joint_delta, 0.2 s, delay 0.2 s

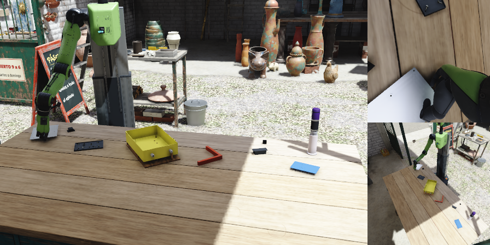R joints 25 16 53 -75 -28, 471 -377 785, -54 -42 -73, 76 13 -64, 22, tips 17 21 106, 17 73 108, 6 43 74, -10 40 66. Torso joints 821. Base. Camera 2491 176 1590, -92 11 -37, 13 99 -3

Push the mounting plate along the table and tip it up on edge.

R482505551463502499t500500500i500499499m500500500r500500500 B500500500
